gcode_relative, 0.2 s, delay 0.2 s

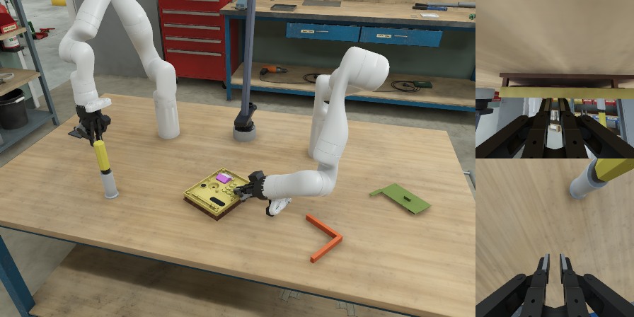R 400 -442 149, 3 -1 -100, 94 -35 3, 16. L 427 97 49, -38 -77 -52, 90 -43 -1, 11. Camera 1350 345 812, -80 -22 -55, -26 96 -1

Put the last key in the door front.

T2 G91 G1 X0.0 Y0.0 Z5.0 A0.0 B0.0 C0.0 S11.3
